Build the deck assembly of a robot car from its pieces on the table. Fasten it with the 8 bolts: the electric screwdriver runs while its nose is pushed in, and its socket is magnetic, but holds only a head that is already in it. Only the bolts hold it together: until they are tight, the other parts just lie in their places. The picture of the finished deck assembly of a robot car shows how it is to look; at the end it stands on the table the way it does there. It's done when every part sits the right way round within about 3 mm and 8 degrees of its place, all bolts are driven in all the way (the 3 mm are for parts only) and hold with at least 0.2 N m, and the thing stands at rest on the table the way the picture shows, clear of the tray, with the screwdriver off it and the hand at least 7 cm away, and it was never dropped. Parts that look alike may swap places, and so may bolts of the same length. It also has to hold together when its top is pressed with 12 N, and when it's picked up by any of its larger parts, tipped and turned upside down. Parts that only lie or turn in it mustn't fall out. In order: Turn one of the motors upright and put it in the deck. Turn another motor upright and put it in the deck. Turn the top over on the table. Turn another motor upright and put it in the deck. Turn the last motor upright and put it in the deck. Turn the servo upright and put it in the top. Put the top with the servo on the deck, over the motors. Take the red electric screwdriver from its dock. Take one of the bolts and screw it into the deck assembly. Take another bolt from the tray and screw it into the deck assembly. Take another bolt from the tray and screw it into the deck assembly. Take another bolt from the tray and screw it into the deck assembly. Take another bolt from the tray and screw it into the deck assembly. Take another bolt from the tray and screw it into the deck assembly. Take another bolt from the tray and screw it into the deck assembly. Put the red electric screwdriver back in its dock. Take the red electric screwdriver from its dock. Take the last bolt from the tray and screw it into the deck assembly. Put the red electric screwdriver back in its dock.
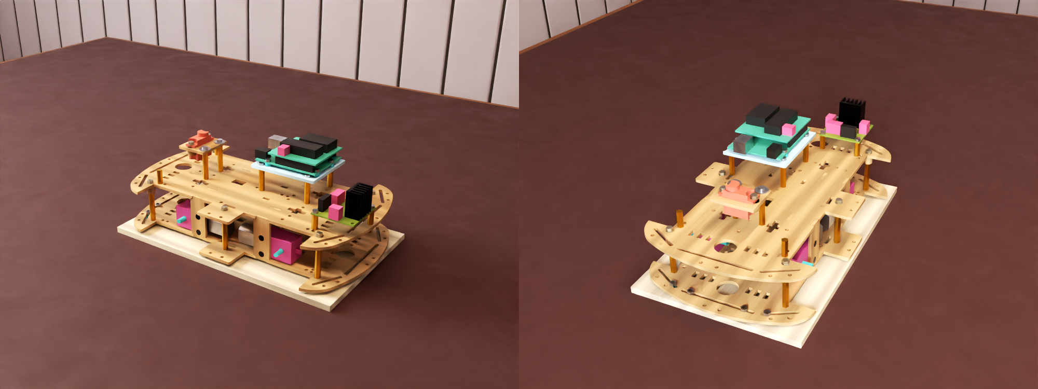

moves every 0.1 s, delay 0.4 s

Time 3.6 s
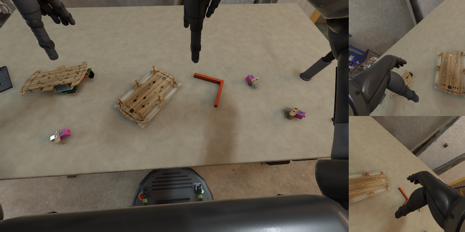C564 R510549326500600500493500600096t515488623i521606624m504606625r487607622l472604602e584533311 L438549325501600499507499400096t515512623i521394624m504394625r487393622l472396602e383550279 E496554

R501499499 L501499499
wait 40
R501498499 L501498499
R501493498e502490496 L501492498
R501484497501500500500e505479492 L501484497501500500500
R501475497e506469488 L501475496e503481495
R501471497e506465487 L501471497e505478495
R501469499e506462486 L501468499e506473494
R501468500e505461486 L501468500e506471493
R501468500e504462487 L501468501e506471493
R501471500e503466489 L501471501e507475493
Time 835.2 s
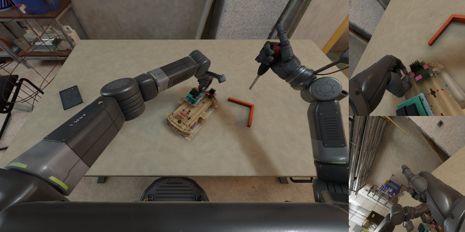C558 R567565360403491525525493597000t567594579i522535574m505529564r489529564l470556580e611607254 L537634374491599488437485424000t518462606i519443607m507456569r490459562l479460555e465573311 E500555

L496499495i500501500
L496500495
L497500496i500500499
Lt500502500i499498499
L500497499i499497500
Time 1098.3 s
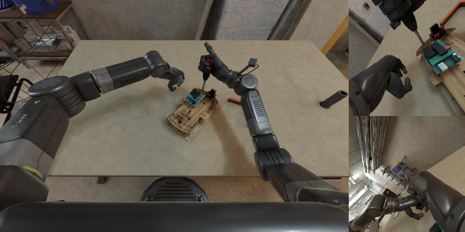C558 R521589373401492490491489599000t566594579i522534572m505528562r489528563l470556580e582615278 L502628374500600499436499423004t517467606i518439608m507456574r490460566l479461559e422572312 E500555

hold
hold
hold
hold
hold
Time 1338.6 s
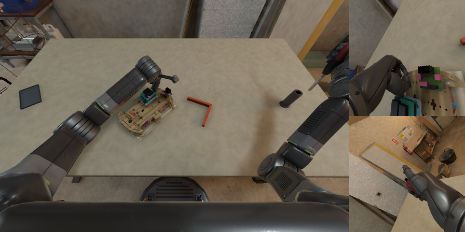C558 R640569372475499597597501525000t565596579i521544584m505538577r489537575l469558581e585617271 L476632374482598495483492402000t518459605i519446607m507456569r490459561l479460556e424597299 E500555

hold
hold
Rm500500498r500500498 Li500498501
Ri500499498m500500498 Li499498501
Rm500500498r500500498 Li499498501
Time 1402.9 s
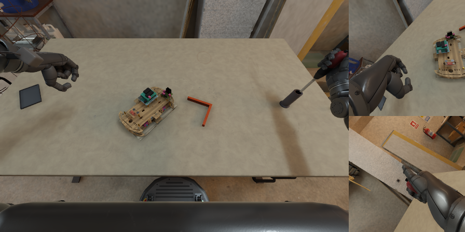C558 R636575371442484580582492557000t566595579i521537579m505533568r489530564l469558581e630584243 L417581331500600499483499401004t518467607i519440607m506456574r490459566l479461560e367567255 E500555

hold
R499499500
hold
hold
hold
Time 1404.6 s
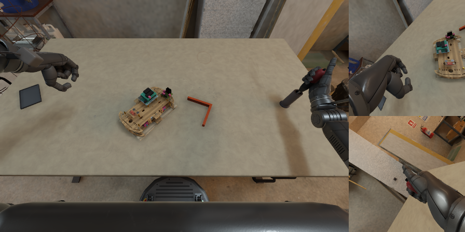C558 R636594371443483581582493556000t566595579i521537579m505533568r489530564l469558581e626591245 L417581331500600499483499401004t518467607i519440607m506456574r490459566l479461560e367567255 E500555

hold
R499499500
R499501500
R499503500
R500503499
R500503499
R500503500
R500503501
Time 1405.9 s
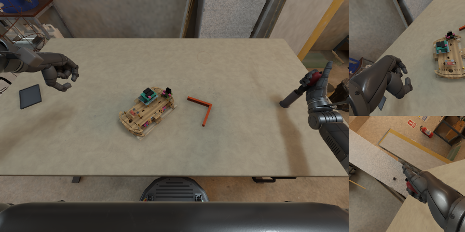C558 R636598371443483581582492557000t566595579i521537579m505533568r489530564l469558581e626592246 L417581331500600499483499401004t518467607i519440607m506456574r490459566l479461560e367567255 E500555

hold
hold
hold
hold
hold
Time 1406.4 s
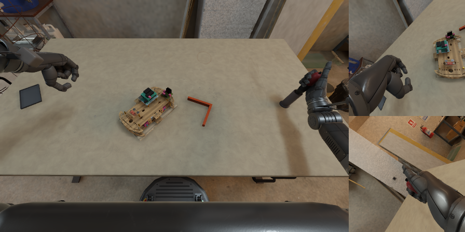C558 R636598371443484580582492557000t566595579i521537579m505533568r489530564l469558581e626592247 L417581331500600499483499401004t518467607i519440607m506456574r490459566l479461560e367567255 E500555

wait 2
R499499501
R499499502
R498499502
R496499501m500501497
R495498499
R496499496
R498500494
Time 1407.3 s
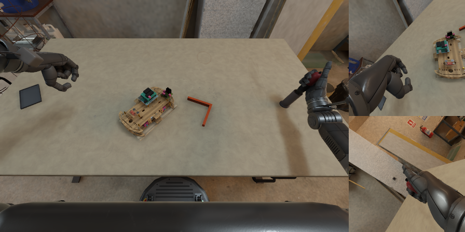C558 R636598372443484581582493557000t566595579i521537579m505533568r489530564l469558581e626592247 L417581331500600499483499401004t518467607i519440607m506456574r490459566l479461560e367567255 E500555

R501501494
R503501496
R505501499
R505501502i500500496
R504500504
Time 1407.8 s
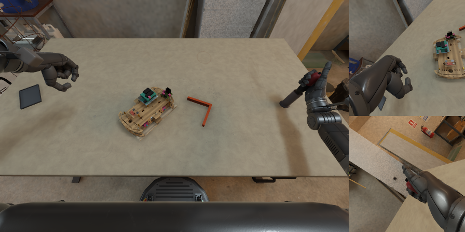C558 R635598371442483580582491557000t566595579i521537579m505533568r489531565l469558581e625592246 L417581331500600499483499401004t518467607i519440607m506456574r490459566l479461560e367567254 E500555

R500500505
R497499504
R494499502
R493499499
R495500497
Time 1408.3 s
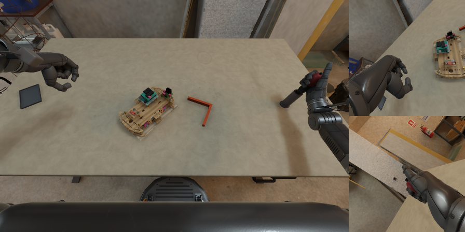C558 R637599371443483580582492557000t566595579i521537579m505533568r489530564l469558581e626592247 L417581331500600499483499401004t518467607i519440607m506456574r490459566l479461560e367567255 E500555

R497500495
R499501496
R501500499
hold
hold
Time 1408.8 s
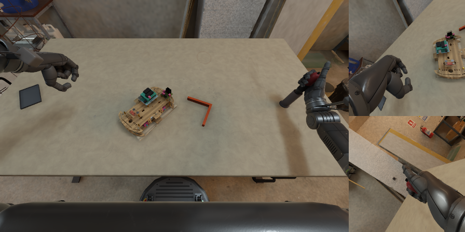C558 R636599372443484580582492557000t566595579i521537579m505533567r489531564l469558581e625593247 L417581331500600499483499401004t518467607i519440607m506456574r490459566l479461560e367567255 E500555

hold
hold
hold
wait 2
R499500499
R499501499
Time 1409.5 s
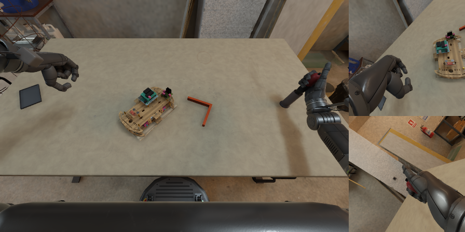C558 R636599371443483580582492557000t566595579i521537579m505533568r489531564l469558581e625592247 L417581331500600499483499401004t518467607i519440607m506456574r490459566l479461560e367567254 E500555

R500502499499500500500
R499503499
R499504499
R500504499
hold
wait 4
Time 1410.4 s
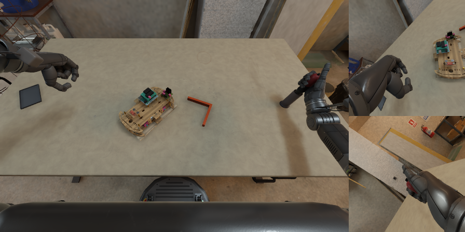C558 R636600371442483580581491557000t566595579i521537579m505533568r489531564l469558581e625592248 L417581331500600499483499401004t518467607i519440607m506456574r490459566l479461560e367567255 E500555

hold
Ri500501499m500501500r500501500
Ri500511511m500509519r500509516l500503504
R499502499i501529520m500533538r499530536l500506506
R499501499500501501500i502535521m500545537r498542536l499508506
Ri502532513m500537521r498536521l499506504
Ri501516505r499518506l499504503
Ri500507501m500509501r500508501l500502502
hold
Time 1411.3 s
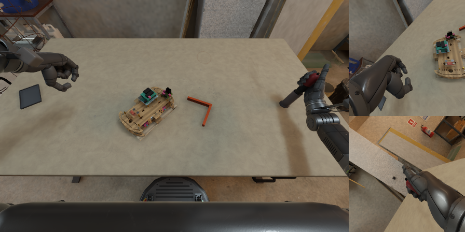C558 R636601371442484580582492557000t565595580i522549592m505544590r489540584l469561585e625592248 L417581331500600499483499401004t518467607i519440607m506456574r490459566l479461560e367567255 E500555

hold
hold
hold
hold
hold
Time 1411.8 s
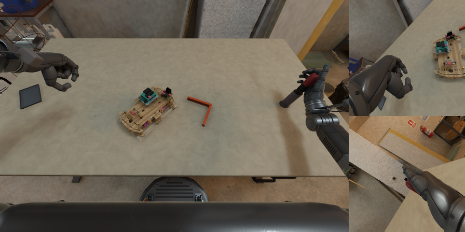C558 R637601371443484580582492557000t565595580i523580605m505583611r487577605l468568591e625593247 L417581331500600499483499401004t518467607i519440607m506456574r490459566l479461560e367567255 E500555

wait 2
Ri501505503m500502501
Rt502498501i503524508m500515507r499506504l500502502
Rt503496503i507547502m500542507r497528509l497513507
Rt502495505i510554486m500559493r493551501l491534506
Rt503495504m501550481r492554486l485545494
Ri504514488r494538479l487536486
Rt502497501i501505494m500509491r497517486l492518487
Rt500497503m500504495r499506494
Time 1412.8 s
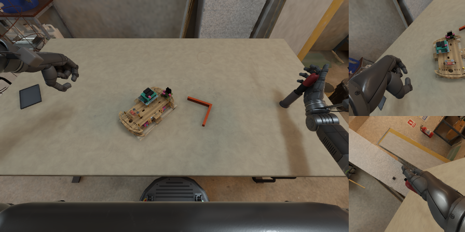C558 R637601371443484580582492557010t567593582i528620612m505616620r485598614l467578597e625593247 L417581331500600499483499401004t518467607i519440607m506456574r490459566l479461560e367567255 E500555

Rm500503497l499503496
hold
R503498499
R512495494t500500501
R520491490
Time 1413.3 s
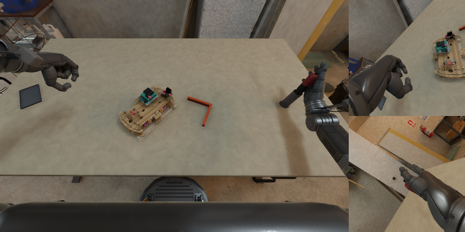C558 R637601371443483580582492557049t569587586i534646593m506656599r477648593l451622584e625593247 L417581331500600499483499401004t518467607i519440607m506456574r490459566l479461560e367567255 E500555

R525486488t500501499
R522479488
R519467490
R514459492
R512455494
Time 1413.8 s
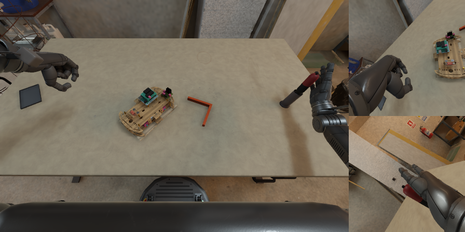C558 R642599368443483580582492557050t569587588i534646593m506657598r477648593l451624582e627590246 L417581331500600499483499401004t518467607i519440607m506456574r490459566l479461560e367567255 E500555

R511459495
R509467496
R506479497
R502489498
hold
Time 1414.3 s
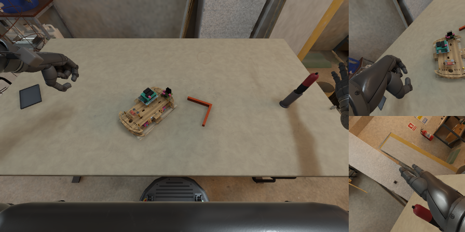C558 R651581364443483580582492557049t569587587i534646593m506657598r477648593l451624582e633577242 L417581331500600499483499401004t518467607i519440607m506456574r490459566l479461560e367567255 E500555

hold
hold
hold
hold
hold
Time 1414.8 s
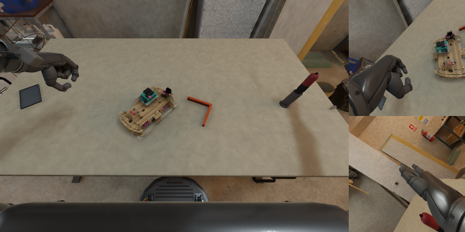C558 R653574363443483580582492557049t569587587i534646593m506657598r477648593l451624582e636570240 L417581331500600499483499401004t518467607i519440607m506456574r490459566l479461560e367567255 E500555

hold
hold
hold
hold
hold
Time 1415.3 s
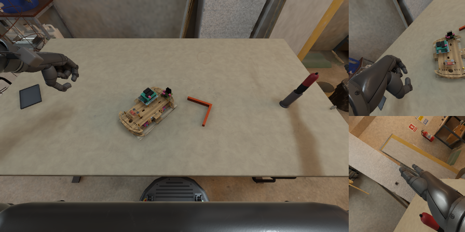C558 R653574363443483580582492557049t569587587i534646593m506657598r477648593l451624582e636570240 L417581331500600499483499401004t518467607i519440607m506456574r490459566l479461560e367567255 E500555

hold
hold
hold
hold
hold
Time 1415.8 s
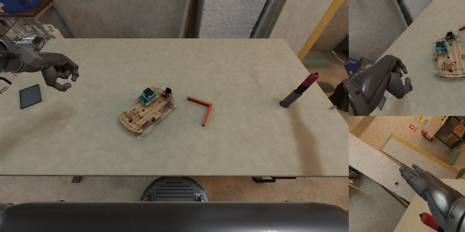C558 R653574363443483580582492557049t569587587i534646593m506657598r477648593l451624582e636570240 L417581331500600499483499401004t518467607i519440607m506456574r490459566l479461560e367567255 E500555

done
